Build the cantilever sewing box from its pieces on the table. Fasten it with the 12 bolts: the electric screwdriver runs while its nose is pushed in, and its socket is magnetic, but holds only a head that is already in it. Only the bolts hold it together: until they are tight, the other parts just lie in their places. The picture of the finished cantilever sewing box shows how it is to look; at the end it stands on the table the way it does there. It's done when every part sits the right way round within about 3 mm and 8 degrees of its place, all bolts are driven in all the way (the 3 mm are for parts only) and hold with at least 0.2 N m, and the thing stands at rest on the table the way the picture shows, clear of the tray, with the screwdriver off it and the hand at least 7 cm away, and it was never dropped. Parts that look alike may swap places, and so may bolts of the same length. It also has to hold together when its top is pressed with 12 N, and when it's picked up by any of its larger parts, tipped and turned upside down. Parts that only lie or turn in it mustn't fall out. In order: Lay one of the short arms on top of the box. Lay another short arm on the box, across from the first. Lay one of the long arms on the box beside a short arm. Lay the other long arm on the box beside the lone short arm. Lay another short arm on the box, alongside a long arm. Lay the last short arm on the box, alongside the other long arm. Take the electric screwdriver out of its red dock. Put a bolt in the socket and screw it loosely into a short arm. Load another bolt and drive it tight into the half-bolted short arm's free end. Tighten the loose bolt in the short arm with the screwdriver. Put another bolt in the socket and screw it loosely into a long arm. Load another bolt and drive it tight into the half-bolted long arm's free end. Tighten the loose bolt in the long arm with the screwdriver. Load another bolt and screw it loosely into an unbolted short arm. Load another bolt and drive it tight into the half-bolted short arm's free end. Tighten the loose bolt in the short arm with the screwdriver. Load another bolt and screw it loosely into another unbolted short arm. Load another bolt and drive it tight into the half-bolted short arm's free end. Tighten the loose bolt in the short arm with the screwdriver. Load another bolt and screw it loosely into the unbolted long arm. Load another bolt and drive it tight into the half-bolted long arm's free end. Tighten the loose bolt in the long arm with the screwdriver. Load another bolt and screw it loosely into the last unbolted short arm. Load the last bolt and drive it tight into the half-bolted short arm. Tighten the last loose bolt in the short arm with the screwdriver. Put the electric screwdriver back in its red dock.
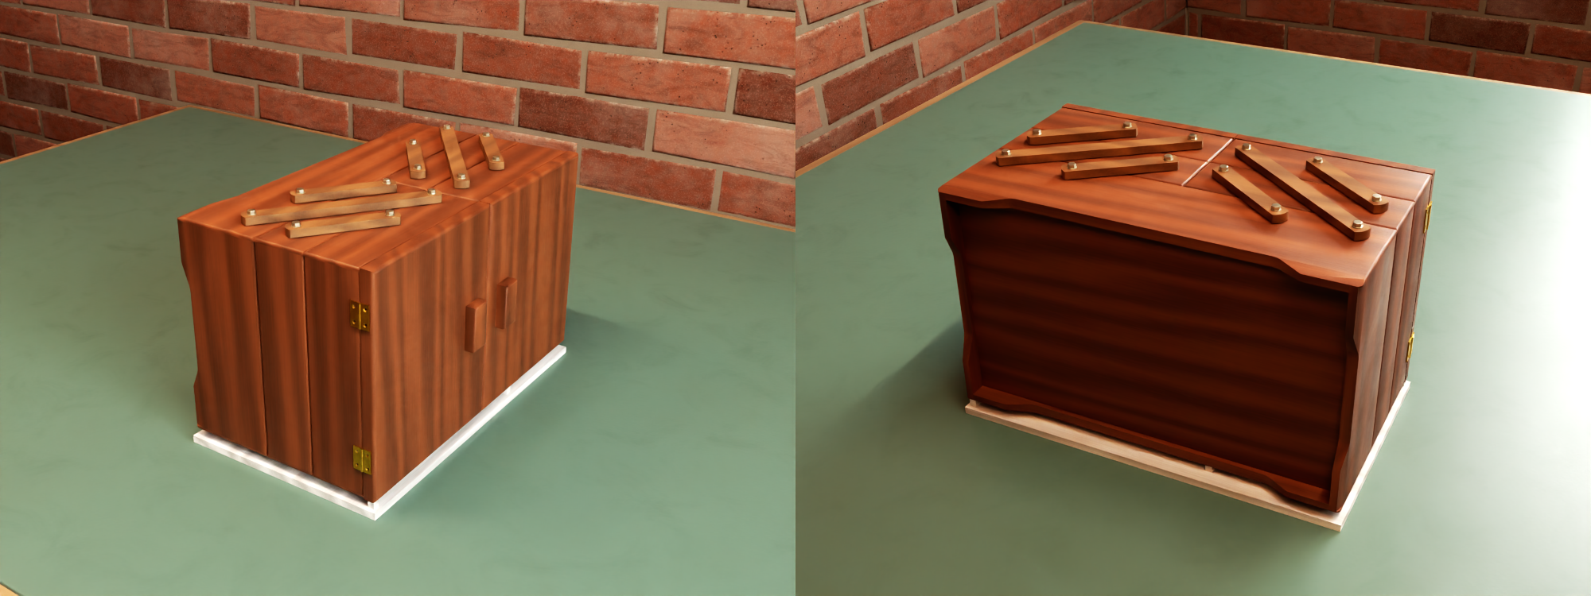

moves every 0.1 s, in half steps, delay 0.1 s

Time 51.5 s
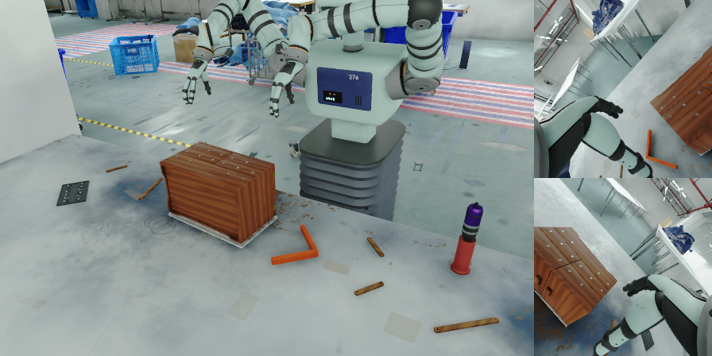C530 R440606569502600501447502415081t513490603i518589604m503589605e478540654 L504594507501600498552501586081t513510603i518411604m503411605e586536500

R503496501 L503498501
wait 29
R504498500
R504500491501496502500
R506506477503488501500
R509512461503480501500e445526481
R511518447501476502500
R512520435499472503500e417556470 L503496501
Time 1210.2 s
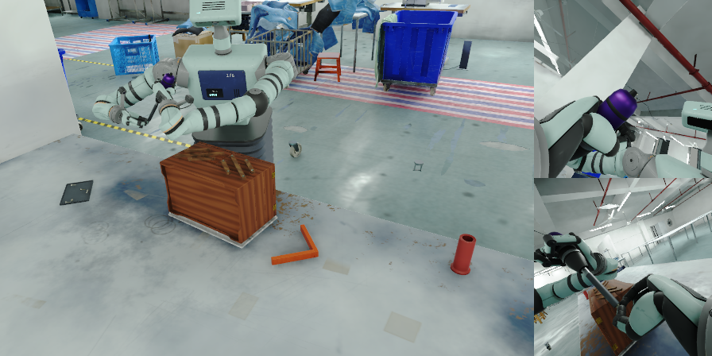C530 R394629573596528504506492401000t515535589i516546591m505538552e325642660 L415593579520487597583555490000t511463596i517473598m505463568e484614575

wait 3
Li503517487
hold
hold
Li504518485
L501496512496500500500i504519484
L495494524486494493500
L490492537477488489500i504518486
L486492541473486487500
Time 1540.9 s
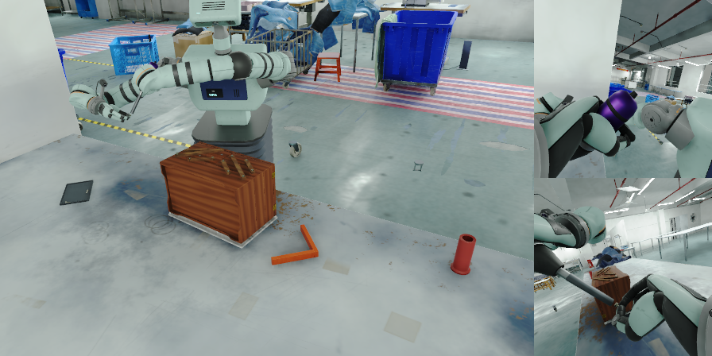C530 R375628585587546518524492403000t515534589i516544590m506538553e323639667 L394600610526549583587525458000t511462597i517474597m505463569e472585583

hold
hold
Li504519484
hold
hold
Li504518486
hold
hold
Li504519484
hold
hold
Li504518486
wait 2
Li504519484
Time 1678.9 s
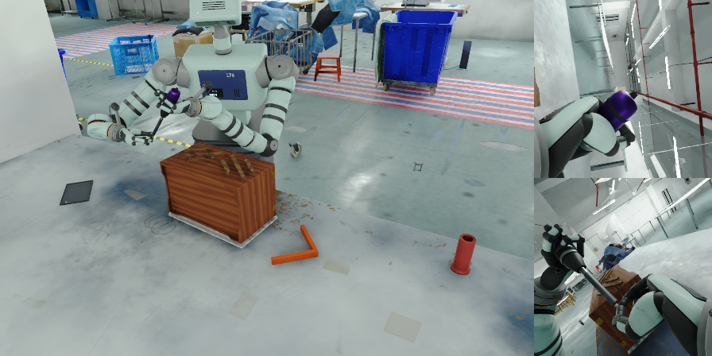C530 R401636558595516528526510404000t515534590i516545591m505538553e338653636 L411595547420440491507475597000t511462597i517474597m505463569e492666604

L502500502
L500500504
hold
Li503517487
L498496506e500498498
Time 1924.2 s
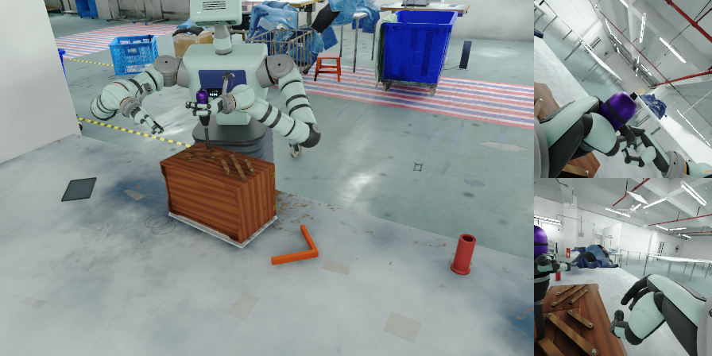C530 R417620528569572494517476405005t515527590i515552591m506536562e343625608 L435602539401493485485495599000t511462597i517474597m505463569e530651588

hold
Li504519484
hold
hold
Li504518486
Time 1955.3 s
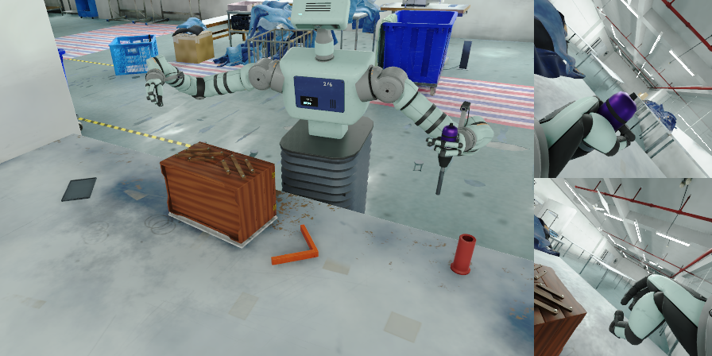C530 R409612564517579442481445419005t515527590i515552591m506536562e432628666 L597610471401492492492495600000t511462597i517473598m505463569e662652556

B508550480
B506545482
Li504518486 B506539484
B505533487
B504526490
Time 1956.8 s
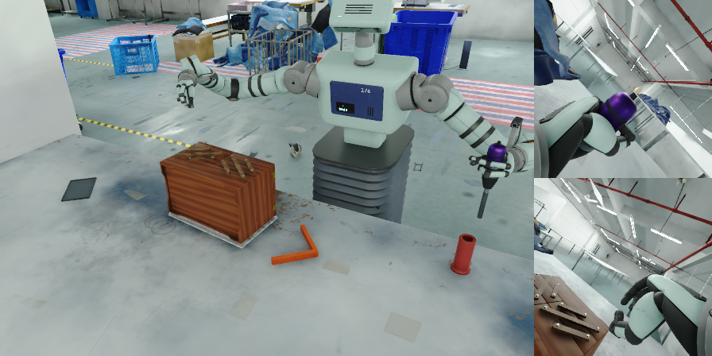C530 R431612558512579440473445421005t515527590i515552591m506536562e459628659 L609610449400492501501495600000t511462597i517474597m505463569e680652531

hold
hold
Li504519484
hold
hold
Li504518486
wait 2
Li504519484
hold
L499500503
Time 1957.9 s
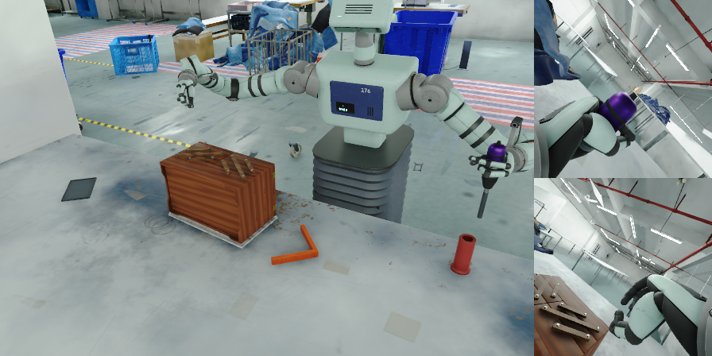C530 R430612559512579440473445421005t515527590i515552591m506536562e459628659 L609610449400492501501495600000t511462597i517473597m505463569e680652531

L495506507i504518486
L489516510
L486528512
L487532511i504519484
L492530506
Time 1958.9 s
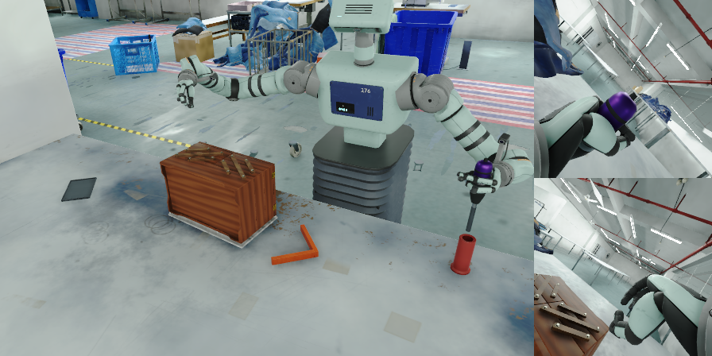C530 R430612559512579440473445421005t515527590i515552591m506536562e459628659 L605621451400492501501495600000t511462597i517473598m505463569e676659535

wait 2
Li504518486
hold
L502498504
L502500504i504519484
L502502504499498498500
L501506502
L501508502i504518486
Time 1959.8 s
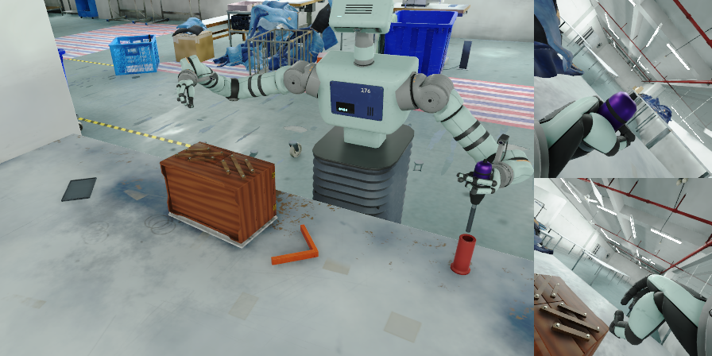C530 R430612559512579440473445421005t515527590i515552591m506536562e459628659 L605623451400492500500496600000t511462597i517474597m505463569e676660536

L502508504
L502508504
L502508504i504519484
L501508502
L501506502
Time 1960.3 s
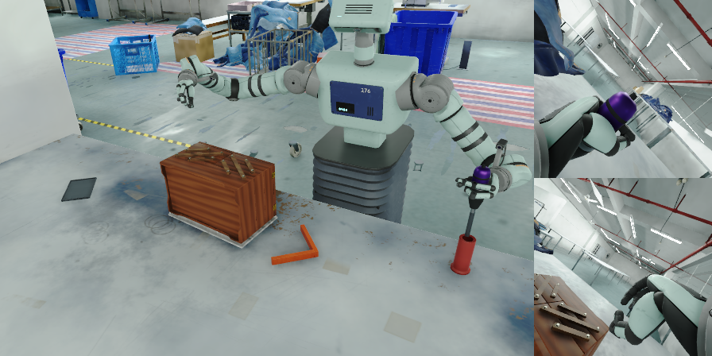C530 R430612559512579440473445421005t515527590i515552591m506536562e459628659 L605626451400492500500496600000t511462597i517473597m505463569e675662538

L501506502i504518486
L501506502
L501506502
L501508502i504519484
L501508502
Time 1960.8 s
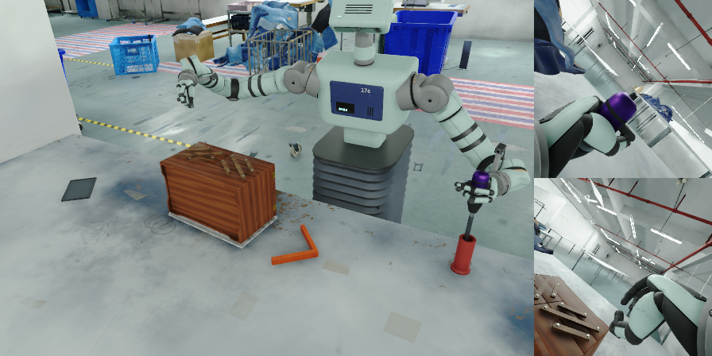C530 R430612559512579440473445421005t515527590i515552591m506536562e459628659 L605629451400492500500496600000t511462597i517473598m505463569e673663539

L502506504
L502502504i504518486
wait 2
Li504519484
L501498502
L501506502
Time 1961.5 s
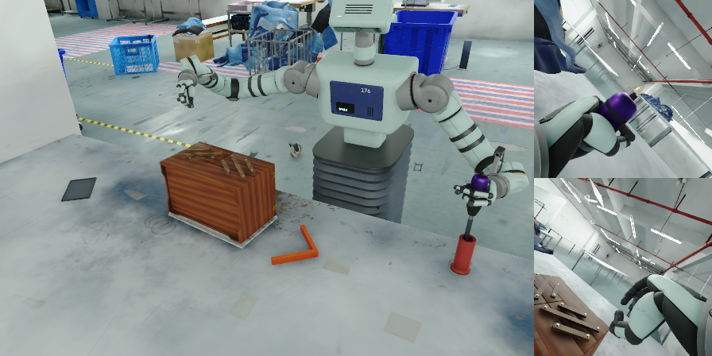C530 R430612559512579440473445421005t515527590i515552591m506536562e459628659 L605631452400492500500496600000t511462597i517473597m505463569e673664540

L503514501i504518486
L503526501
L501536502
L501540502i504519484
L503538501
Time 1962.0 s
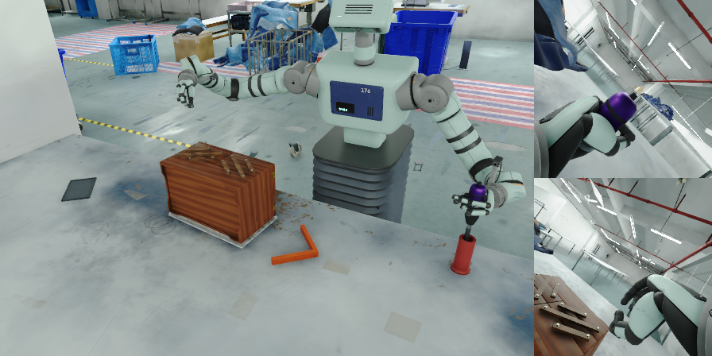C530 R430612559512579440473445421005t515527590i515552591m506536562e459628659 L605639451400492500500496600000t511462597i517473598m505463569e669668543

L504530503
L502520504i504518486
L501510502
hold
Li504519484
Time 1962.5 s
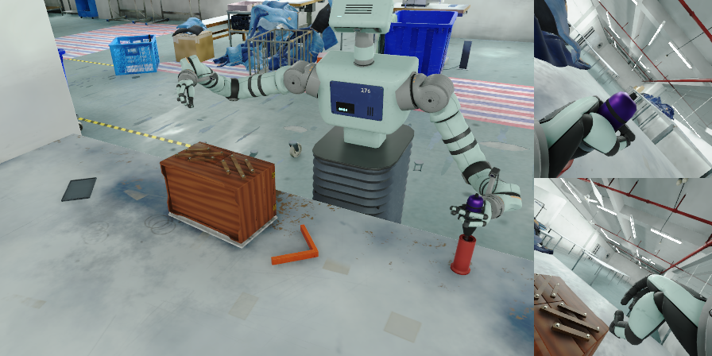C530 R430612559512579440473445421005t515527590i515552591m506536562e459628659 L606645451400492500500496600000t511462597i517473598m505463569e666671544

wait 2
L501498502i504518486
L503502501
L503504501
L501506502i504519484
L499508503
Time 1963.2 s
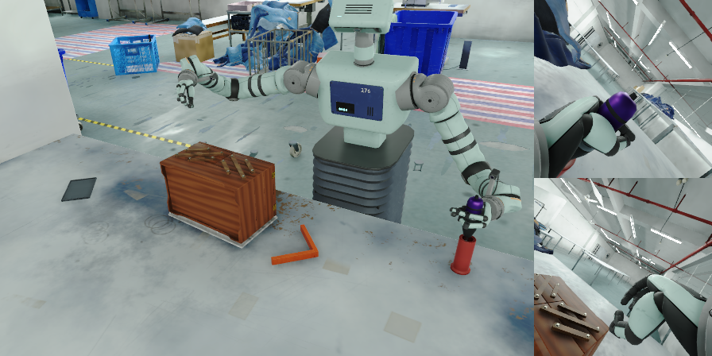C530 R430612559512579440473445421005t515527590i515552591m506536562e459628659 L606647451400492500500496600000t511462597i517473598m505463569e665671545

L501508502
L501508502i504518486
L501508502
L503496501
Li504519484
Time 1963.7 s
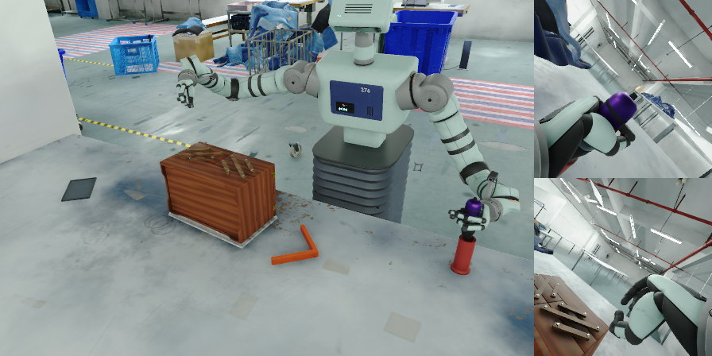C530 R430612559512579440473445421005t515527590i515552591m506536562e459628659 L605648452400493500500496600000t511462596i517473598m505463569e665671545

hold
hold
Li504518486
hold
hold
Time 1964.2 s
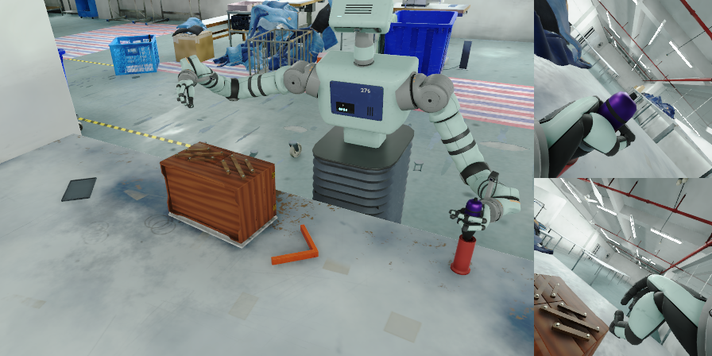C530 R430612559512579440473445421005t515527590i515552591m506536562e459628659 L606648451400492500500496600000t511462596i517473598m505463569e665671545

L501498502i504519484
L501500502
hold
Li504518486
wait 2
L503496501i504519484
hold
L500496500
L499494503500500500500i504518486
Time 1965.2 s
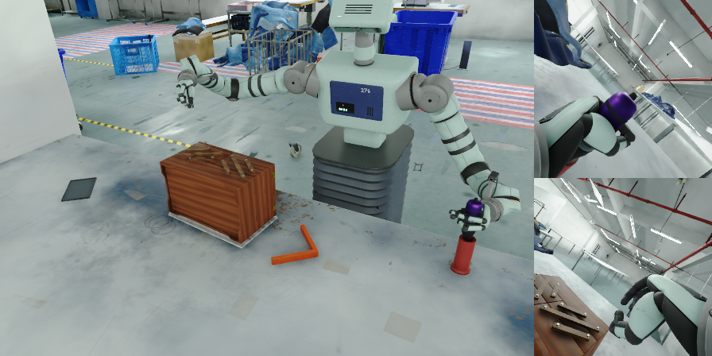C530 R430612559512579440473445421005t515527590i515552591m506536562e459628659 L606648451400493500500496600000t511462597i517474597m505463569e665671545

L500496504
L502498504
L501500502i504519484
L501502502
hold
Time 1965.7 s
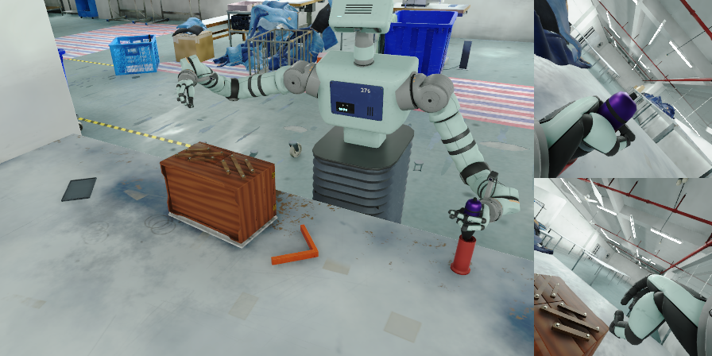C530 R430612559512579440473445421005t515527590i515552591m506536562e459628659 L605648452400493500500496600000t511462597i517473597m505463569e665671545

Li504518486
L503500501
L505498502
Li504519484
L505496502
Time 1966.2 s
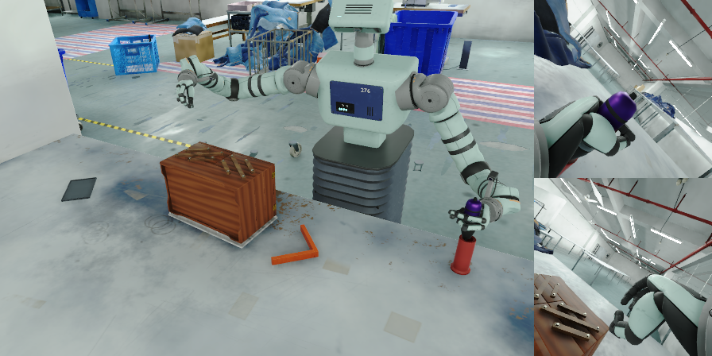C530 R430612559512579440473445421005t515527590i515552591m506536562e459628659 L606648452400493500500496600000t511462597i517473598m505463569e665671545

L507494501
L506494499i504518486
L504492498
L499494498
Li504519484
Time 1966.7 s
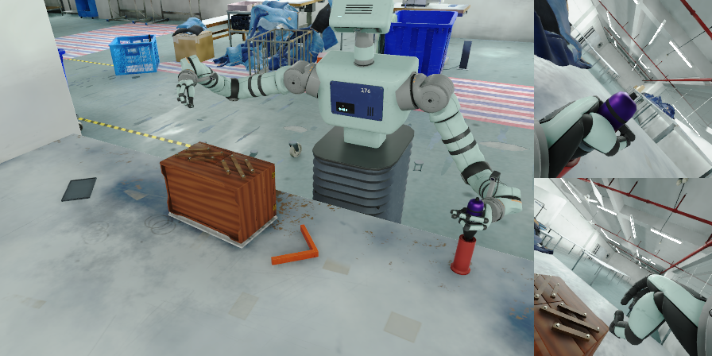C530 R430612559512579440473445421005t515527590i515552591m506536562e459628659 L606648451400492500500496600000t511462596i517473598m505463569e665671545

L501500502
hold
L501500502i504518486
L501502502
L502502504
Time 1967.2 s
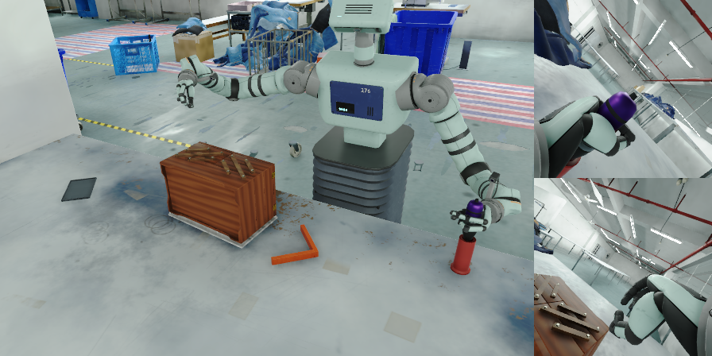C530 R430612559512579440473445421005t515527590i515552591m506536562e459628659 L606649451400492500500496600000t511462597i517473598m505463569e665672545

L504502503i504519484
L503502501
L501502502500500500500
L502502504498502501500i504518486
L503500501
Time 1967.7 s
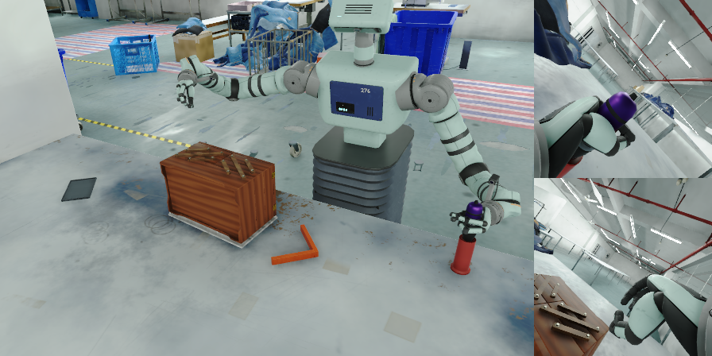C530 R430612559512579440473445421005t515527590i515552591m506536562e459628659 L606650451400492501501497600000t511462597i517473597m505463569e664672545

L502500499497502499500
L501500502496504497500i504519484
hold
L503500501500500500500
L503502501i504518486
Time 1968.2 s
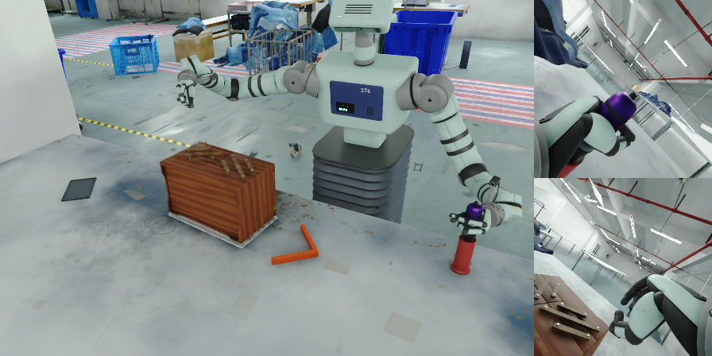C530 R430612559512579440473445421005t515527590i515552591m506536562e459628659 L606651451400492503503499600000t511462597i517474597m505463569e663672544

L503502501501498502500
hold
L503504501503498496500i504519484
L501502502503500492500
L503500501500502491500
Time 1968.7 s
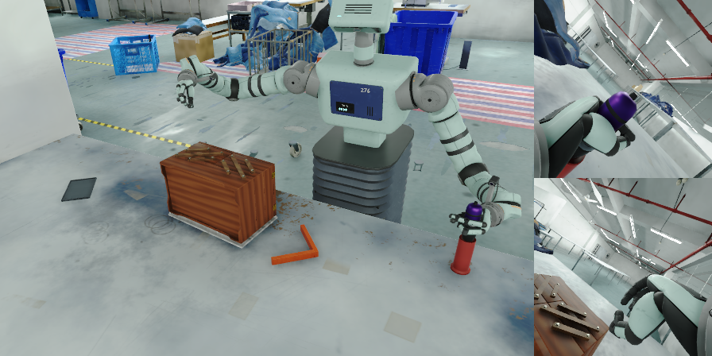C530 R430612559512579440473445421005t515527590i515552591m506536562e459628659 L606651451400495502502498600000t511462597i517473597m505463569e664672544

L503498501499502489500i504518486
L503498501498502492500
L504498500
L505498502500500500500i504519484
L503500501501498502500
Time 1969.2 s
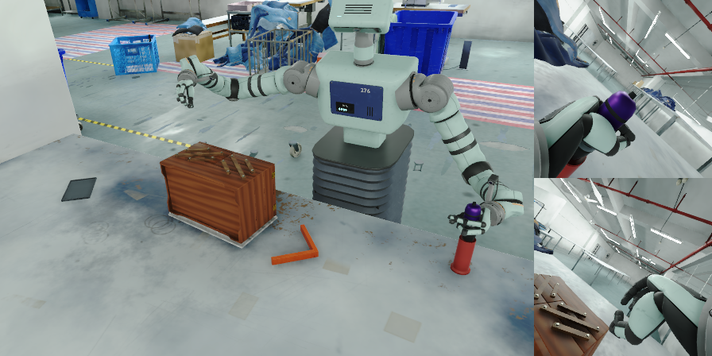C530 R430612559512579440473445421005t515527590i515552591m506536562e459628659 L605651451400500504504498600000t511462597i517473598m505463569e666671543

L503502501502496504500
L503504501504498504500i504518486
L503504501503500501500
L503504501500500496500
L503502501501502493500i504519484
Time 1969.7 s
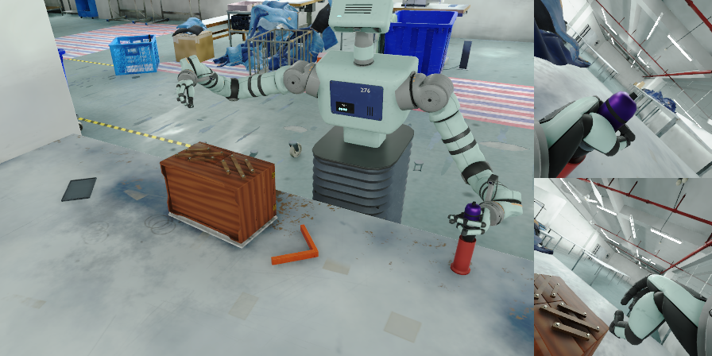C530 R430612559512579440473445421005t515527590i515552591m506536562e459628659 L605652451400500503503497600000t511462596i517473598m505463569e666670544

L504500500500502491500
L504498500499502489500
L504498500i504518486
L503498501
L503500501501498502500
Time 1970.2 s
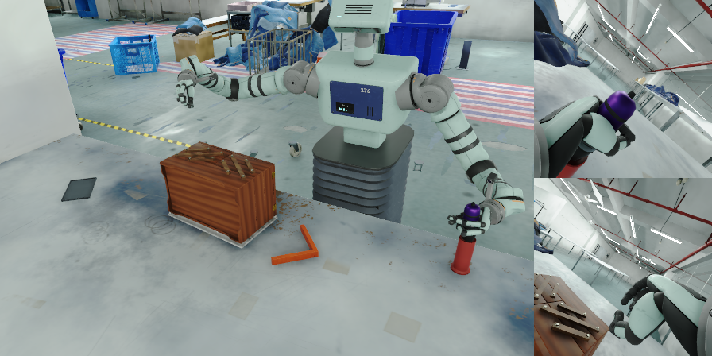C530 R430612559512579440473445421005t515527590i515552591m506536562e459628659 L605652451400505504504497600000t511462597i517473598m505463569e668669542

L503502501501498506500i504519484
L503504501502498508500
L503504501504498504500
L503504501504500498500i504518486
L502502499501500493500
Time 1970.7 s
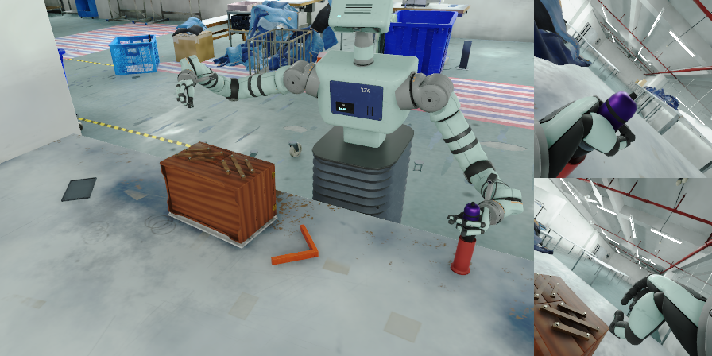C530 R430612559512579440473445421005t515527590i515552591m506536562e459628659 L605652451400503503503495600000t511462597i517474597m505463569e668669543

L502500499500502491500
Li504519484
L503500501499502498500
L503500501500500500500
L503502501502498504500i504518486
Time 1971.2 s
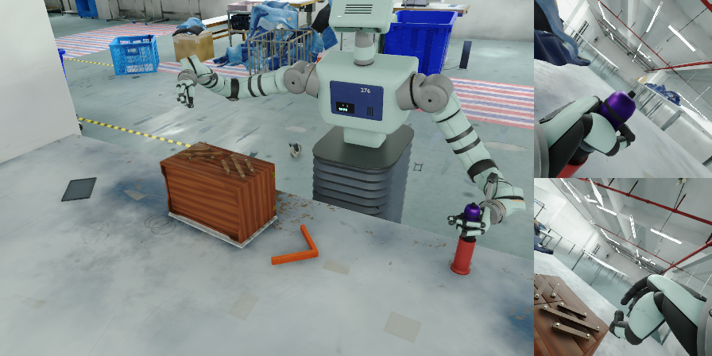C530 R430612559512579440473445421005t515527590i515552591m506536562e459628659 L605652451400506504504496600000t511462597i517474597m505463569e669668542

L503498501499500498500
hold
Li504519484
hold
hold
L503498501500502500500t514488495i504517486
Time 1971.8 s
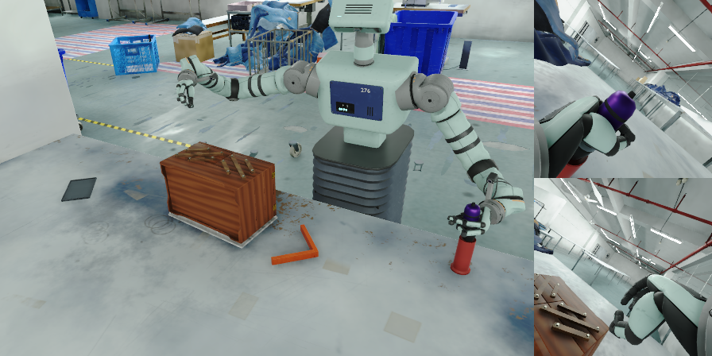C530 R430612559512579440473445421005t515527590i515552591m506536562e459628659 L605652451400506504504496600000t511462597i517474597m505463569e669668542

Lt513492499i500504498m500500498
Lt509509507i498484508m499498512
Lt501529510i500454511m499479531
Lt501545507i501448508m499452534
Lt503543506i502449503m501450523
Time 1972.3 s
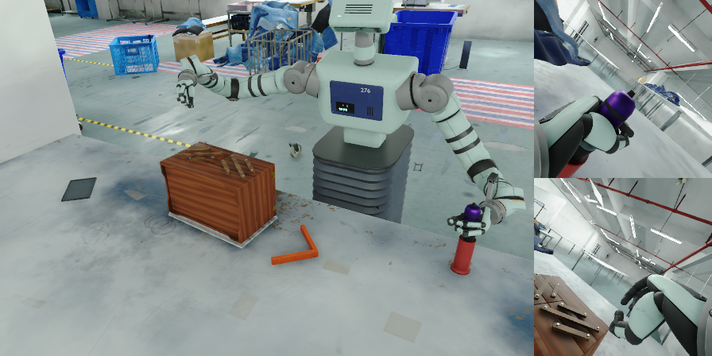C530 R430612559512579440473445421005t515527590i515552591m506536562e459628659 L605652451400506504504496600028t511483606i516438609m504447598e669668542

Lt499525498i503474496m501464507
Lt500517496i503486497
Lt502514496
Lt502503500i501500500m500503500
L507496501t502500500i501506500m500505500
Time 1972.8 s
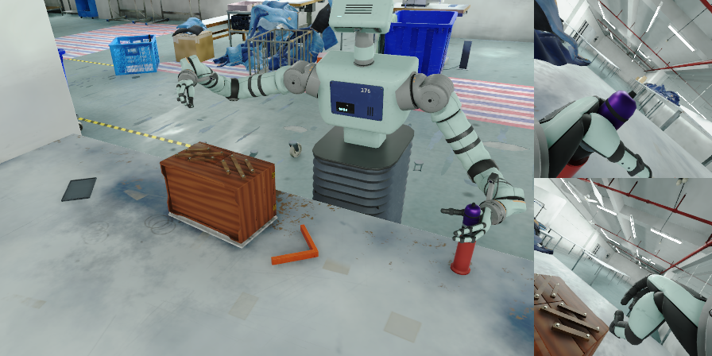C530 R430612559512579440473445421005t515527590i515552591m506536562e459628659 L605652451400506505504496600081t512514602i520412605m505411605e669668542

L518494500t500497501i500507501
L533492499m500505500
L547490499t500489502m500502500
L554486500t500474503i500508501m500509500
L555482499t501459500i499517501m500517499
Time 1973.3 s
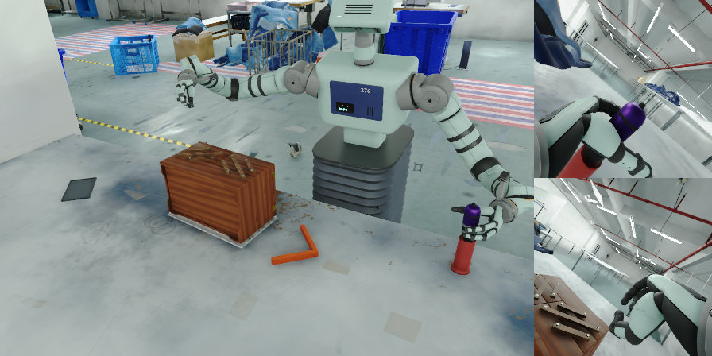C530 R430612559512579440473445421005t515527590i515552591m506536562e459628659 L615650450400506505505496600070t513502605i520420606m505419605e673665543

L557472498t502457494i499521500m500521498
L553462498t500513498i500494499m500495500
L542466499t500528499
L529474499i501484499
L513484500t500514499
